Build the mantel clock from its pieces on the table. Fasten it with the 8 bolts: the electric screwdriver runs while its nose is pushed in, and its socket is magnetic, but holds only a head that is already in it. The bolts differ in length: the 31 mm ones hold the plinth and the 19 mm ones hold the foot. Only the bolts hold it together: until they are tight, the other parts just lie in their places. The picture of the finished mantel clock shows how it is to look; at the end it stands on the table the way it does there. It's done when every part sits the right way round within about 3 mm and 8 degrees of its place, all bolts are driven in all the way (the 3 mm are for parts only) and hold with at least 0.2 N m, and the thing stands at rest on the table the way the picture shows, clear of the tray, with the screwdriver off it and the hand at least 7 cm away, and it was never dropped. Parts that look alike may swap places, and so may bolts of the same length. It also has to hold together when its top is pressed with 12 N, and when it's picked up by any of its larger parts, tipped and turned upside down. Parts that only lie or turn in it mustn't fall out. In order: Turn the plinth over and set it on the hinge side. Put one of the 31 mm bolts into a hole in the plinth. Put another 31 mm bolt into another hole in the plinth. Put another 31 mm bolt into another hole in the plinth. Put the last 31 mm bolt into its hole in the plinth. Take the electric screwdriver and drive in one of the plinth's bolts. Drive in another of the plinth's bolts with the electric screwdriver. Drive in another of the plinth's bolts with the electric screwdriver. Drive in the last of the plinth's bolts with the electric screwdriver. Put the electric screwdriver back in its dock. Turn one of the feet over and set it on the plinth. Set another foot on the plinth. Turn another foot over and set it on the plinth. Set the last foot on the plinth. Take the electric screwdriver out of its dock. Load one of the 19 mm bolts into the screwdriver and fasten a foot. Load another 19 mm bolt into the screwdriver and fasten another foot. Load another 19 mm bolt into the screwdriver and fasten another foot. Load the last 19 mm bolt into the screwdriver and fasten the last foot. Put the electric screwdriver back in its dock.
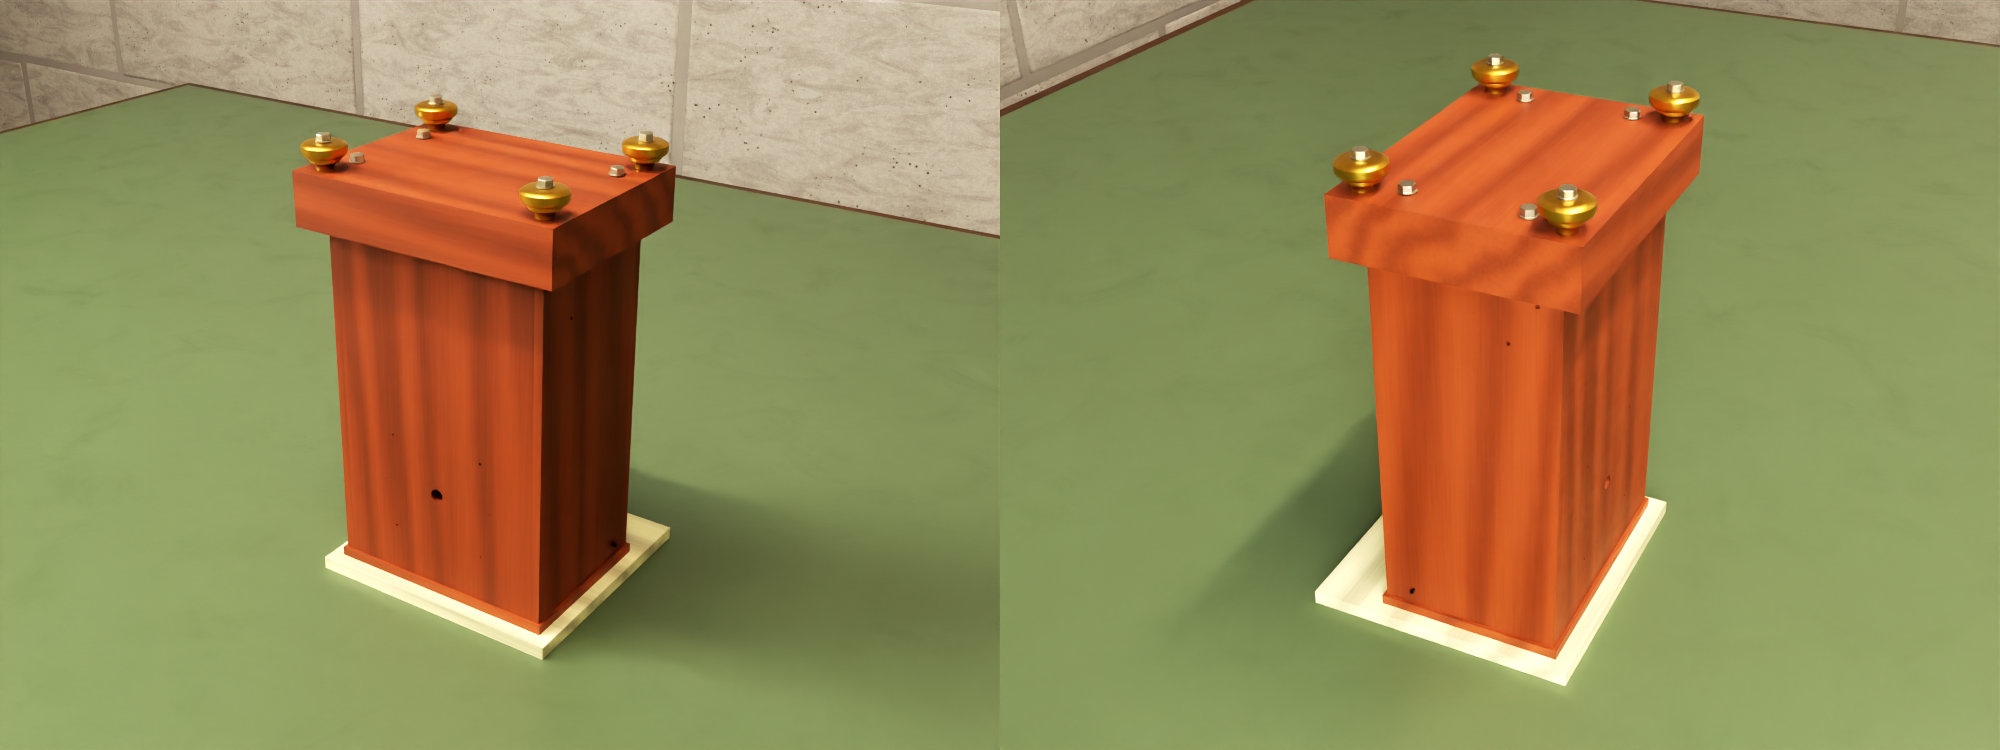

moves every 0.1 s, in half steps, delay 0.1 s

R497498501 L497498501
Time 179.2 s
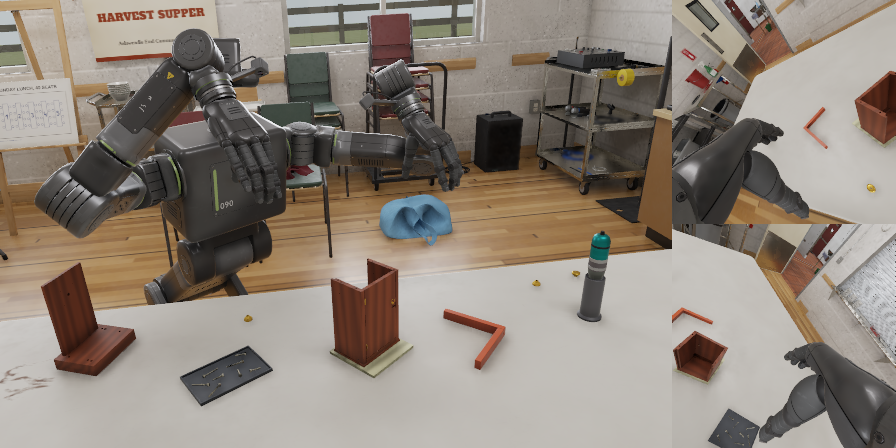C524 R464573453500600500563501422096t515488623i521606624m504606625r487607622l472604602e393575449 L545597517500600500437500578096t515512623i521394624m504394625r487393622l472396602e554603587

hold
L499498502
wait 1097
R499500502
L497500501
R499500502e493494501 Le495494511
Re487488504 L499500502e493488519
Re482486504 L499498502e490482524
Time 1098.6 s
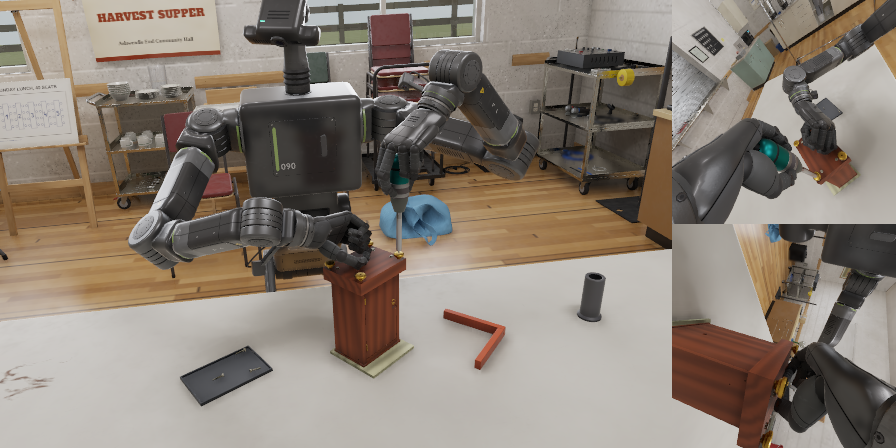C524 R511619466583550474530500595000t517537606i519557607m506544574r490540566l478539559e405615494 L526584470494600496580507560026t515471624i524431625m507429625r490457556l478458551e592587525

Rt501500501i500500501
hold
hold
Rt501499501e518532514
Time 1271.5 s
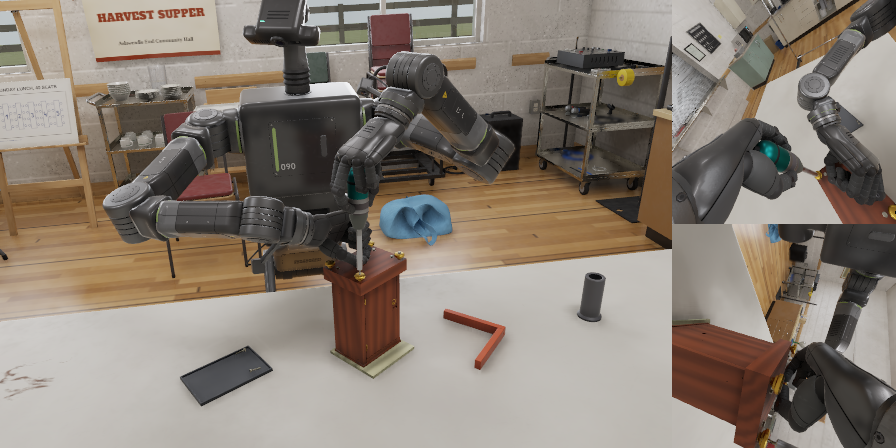C524 R511618466582550474530501595000t517537606i518557608m506544574r490540566l479539559e398596489 L506583451497600497580505560027t516473624i524431625m507430625r489458556l478458551e572582509

hold
L498498504
L498498504
hold
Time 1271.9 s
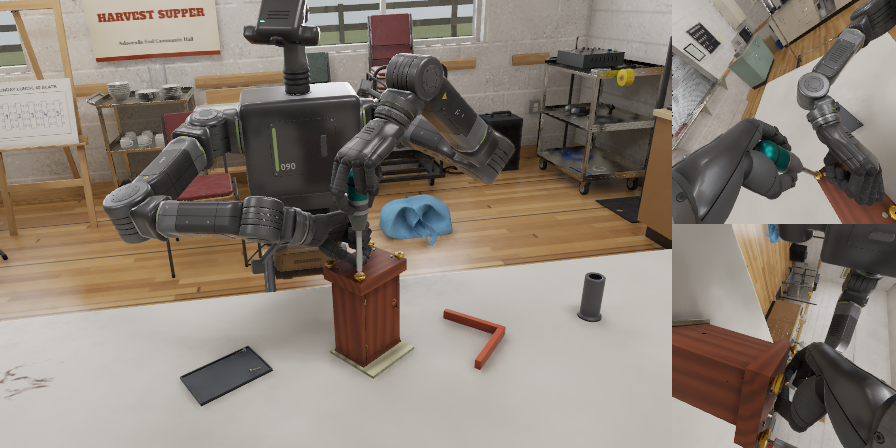C524 R511618466582550474530501595000t517537606i518557608m506544574r490540566l479539559e398596489 L506584451497600497580505560027t516473624i523431625m507430625r489458556l478458551e572583509

L501498503
L501500503
L499496502
L499496502t502484496
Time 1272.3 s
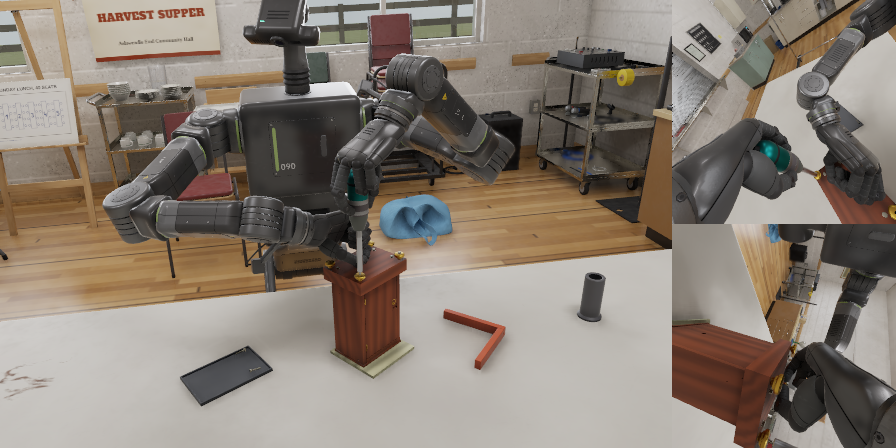C524 R511618466582550474530501595000t517537606i518557608m506544574r490540566l479539559e398596489 L506584451497600496580505560027t516473624i523431625m507430625r489458556l478458551e573583509

hold
hold
hold
hold
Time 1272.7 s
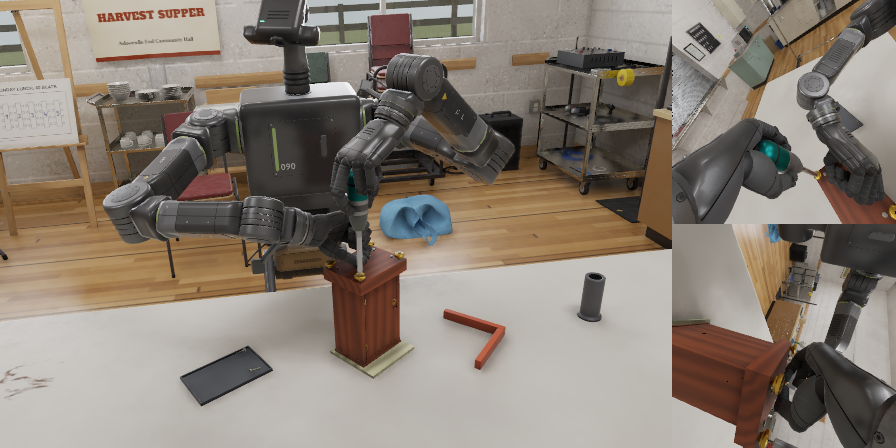C524 R511618466582550474530500595000t517537606i518557608m506544574r490540566l479539559e398597489 L506584451497600497580505560027t516473624i524431625m507430625r489458556l478458551e572583509

hold
hold
hold
hold
hold
hold
Lt501484495
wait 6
Lt500485496
hold
hold
hold
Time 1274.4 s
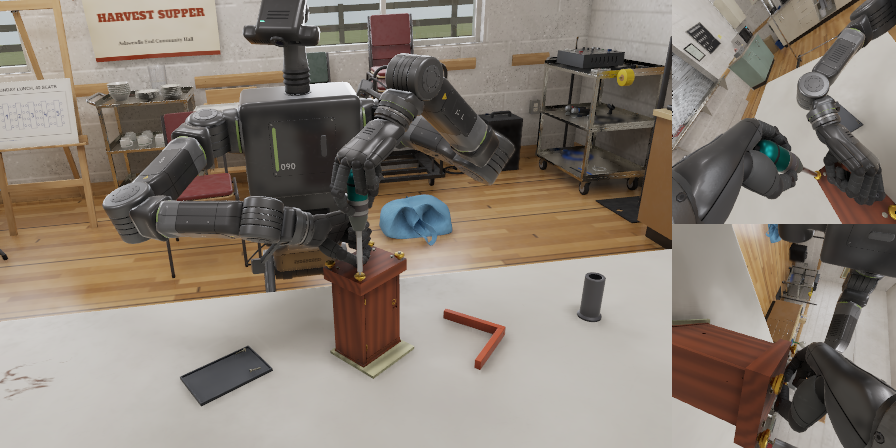C524 R511618466582550474530501595000t517537606i518557608m506544574r490540566l479539559e398596489 L506584451497600497580505560027t516473624i524431625m507430625r489458556l478458551e572583509

hold
Lm500508497
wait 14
Lt502480494i498509499m500510497
Lt503473490i498513497m500513495
L499498502t503472490m499514495
L499500502t503471489i498515496m499515495
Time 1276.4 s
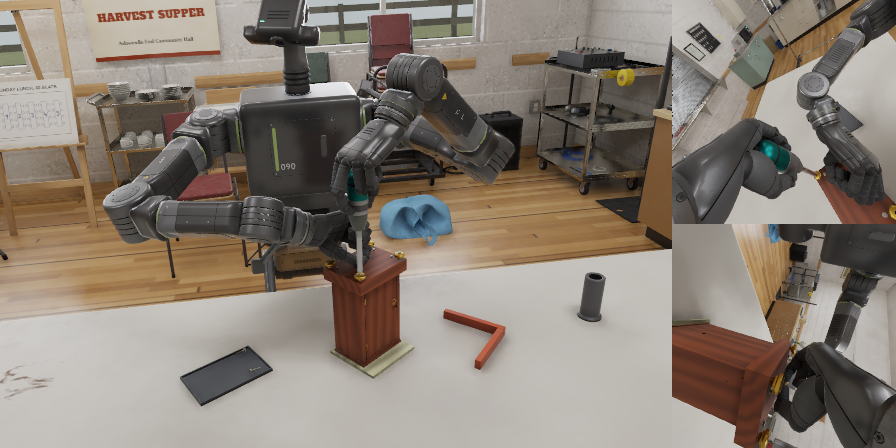C524 R511618466582550474530501595000t517537606i518557608m506544574r490540566l479539559e398596489 L506584451497600497580505560027t516472624i523431626m507430625r489458556l478458551e572583509

hold
L501502503
Lm500515494
L501504503
hold
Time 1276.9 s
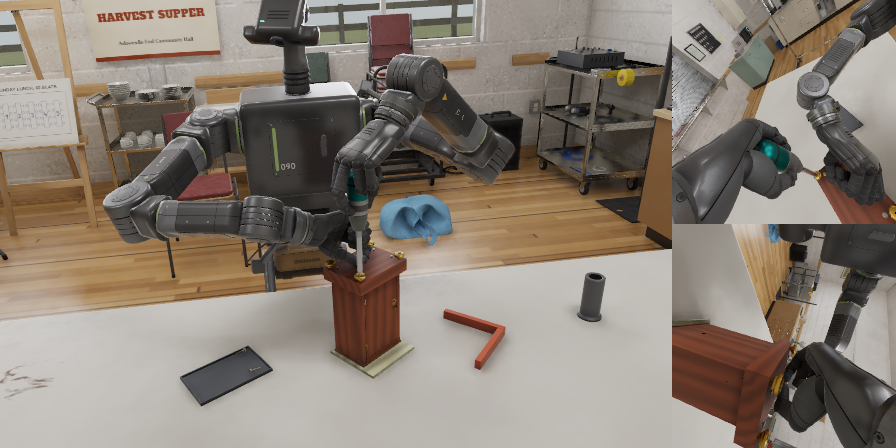C524 R511618466582550474530501595000t517537606i518557608m506544574r490540566l479539559e398596489 L506584451497600496580505560026t516472624i523431625m507430625r489458556l478458551e572583509

L499504502
L499504502
L499506502
hold
L501506503
L502508501t502471489
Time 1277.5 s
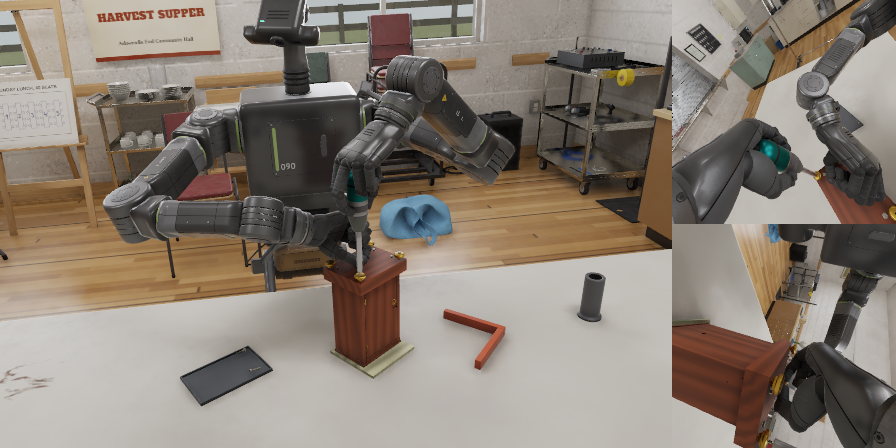C524 R511618466582550474530501595000t517537606i518557608m506544574r490540566l479539559e398597489 L506584451497600496580505560026t516472624i523431625m507430625r489458556l478458551e573583509

hold
L499508502
L499508502
L499510502
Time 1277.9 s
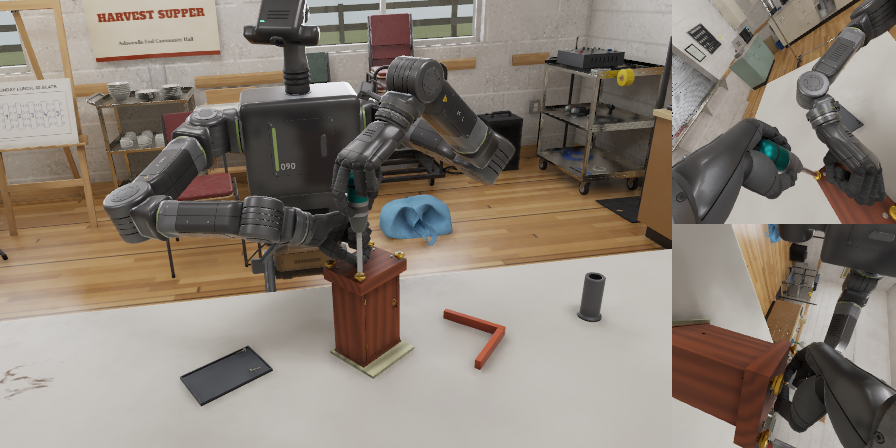C524 R511618466582550474530501595000t517537606i518557608m506544574r490540566l479539559e398597489 L506584451496600496580505560026t516472624i523431625m507430625r489458556l478458551e573583509

hold
L501510503
hold
L501510503
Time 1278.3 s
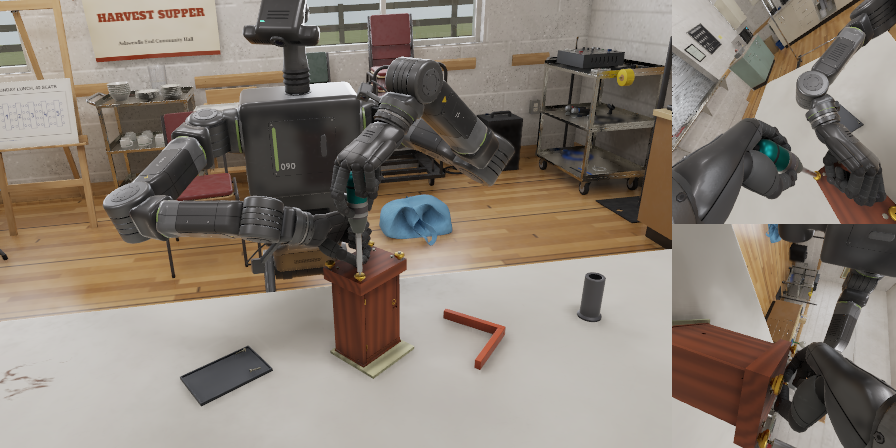C524 R511618466582550474530501595000t517537606i518557608m506544574r490540566l479539559e399597489 L506585451496600496580505560026t516472624i523431625m507430625r489458556l478458551e573584509

hold
L500512500
hold
L499496502500500500500m499515495
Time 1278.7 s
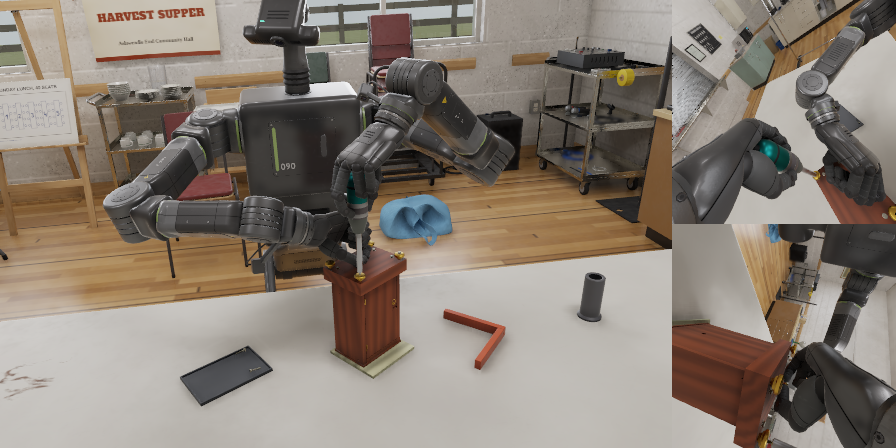C524 R511618466582550474530501595000t517537606i518557608m506544574r490540566l479539559e399597489 L506585451496600496579505560026t516472624i523431625m507430625r489458556l478458551e573584509

hold
hold
L501504503i499515496
hold
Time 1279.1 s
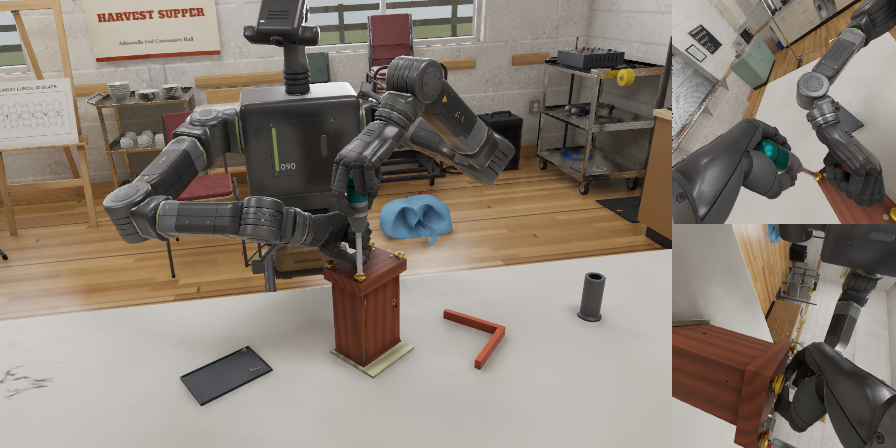C524 R511618466582550474530500595000t517537606i518557608m506544574r490540566l479539559e399597488 L506584451496600496579506560026t516472624i523431626m506430625r489458556l478458551e573584509

hold
hold
L499502502501500498500
L499500502
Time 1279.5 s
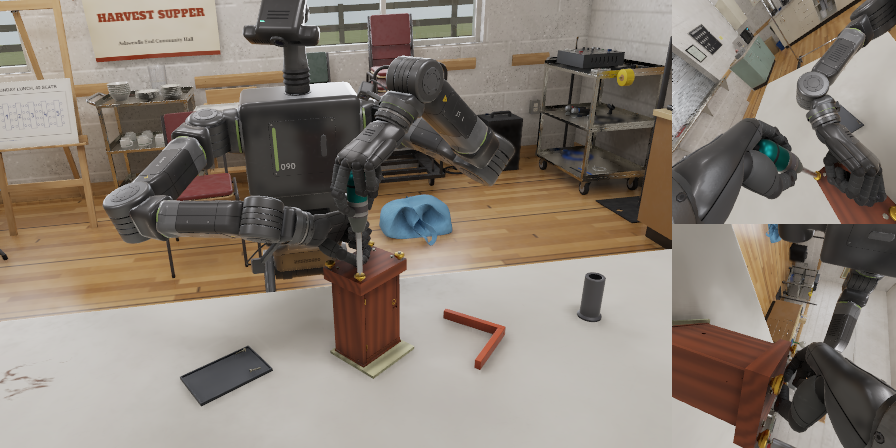C524 R511618466582550474530501595000t517537606i518557608m506544574r490540566l479539559e398596488 L506584451496600496579506560026t515472624i524431626m506430625r489458556l478458551e573584509

hold
hold
hold
hold
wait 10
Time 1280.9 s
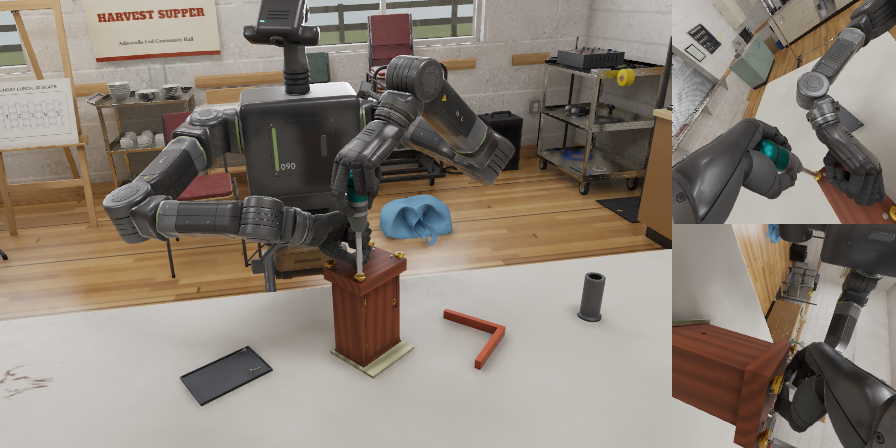C524 R511618466582550474530501595000t517537606i518557608m506544574r490540566l479539559e398597488 L506584451497600496580505560026t515472624i524431626m506430625r489458556l478458551e572583509

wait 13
Lt503472489
hold
hold
hold
Li498516495
hold
hold
hold
hold
hold
hold
hold
hold
hold
hold
hold
R499502502
R499508502
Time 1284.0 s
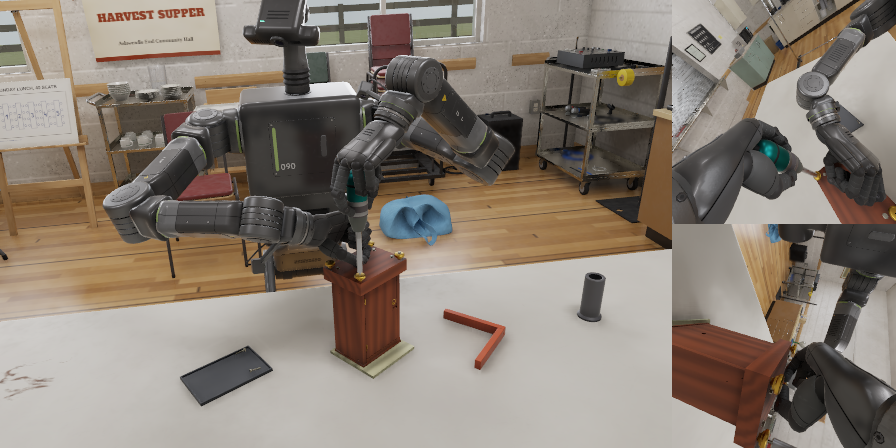C524 R511618466582550474530501595000t517537606i518557608m506544574r490540566l479539559e398597488 L506584451497600496580505560026t515472624i524432625m506430625r489458556l478458551e572583509

R499510502
R499508502
R499510502
Ri500499501
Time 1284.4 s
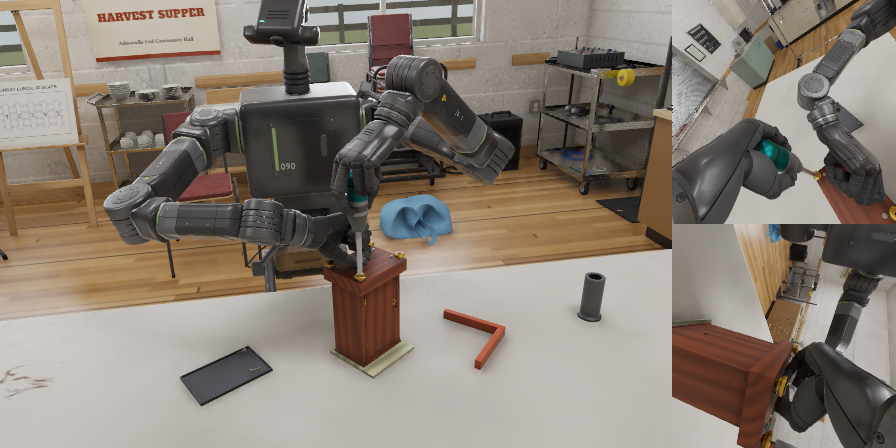C524 R511619466583550473530501595000t517538606i518557607m506544574r490540566l479539559e398597489 L506584451497600496580505560026t515472624i524432625m506430625r489458556l478458551e572583509

Ri500500501
Rt501502499i500498499m500500498r500500498l500500499
Rm500500497r500500497l500500498
Rm500500497l500500497
Rm500500497r500500497e517562515
Rm500500497r500500497l500501498 L500500500
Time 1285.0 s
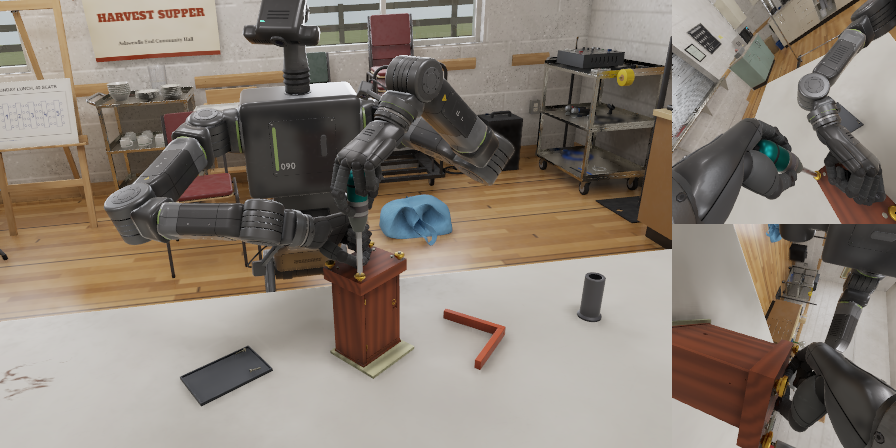C524 R512619466582550474530501595000t517539605i519557607m506544571r490540563l479539557e399598489 L506584451497600496579505560026t515472624i524432625m506430625r489458556l478458551e572583509

Rm500500497l500501498
Rr500501498 L500498500
Lm500515494
Rm500500499 L497500501t502484495i498509498m500509497
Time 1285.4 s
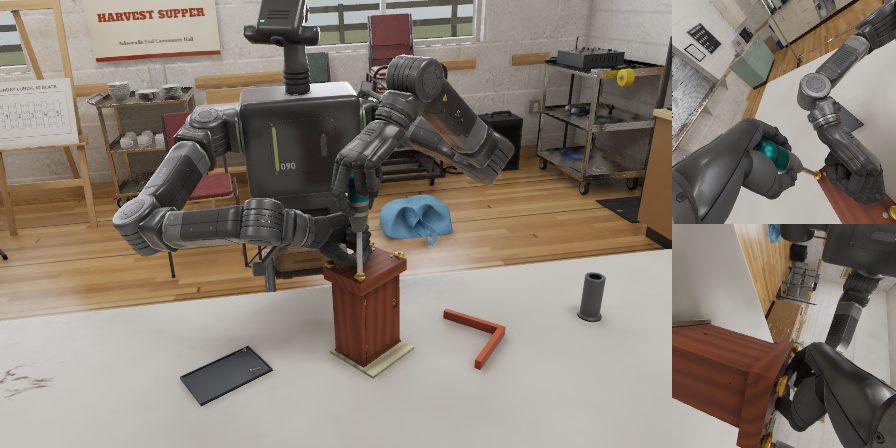C524 R512619466583550474530500595000t517539605i519556607m506544568r490541561l479540555e401605490 L507584451497600496580505560026t515472624i524432625m506430625r489458556l478458551e572583509

Lt500498500i500501500m500501500
L499500502t500501500i500499500m500499500
Lt500501500i500498500m500498500
Rl500500499 Lt500501500i500498500m500498500
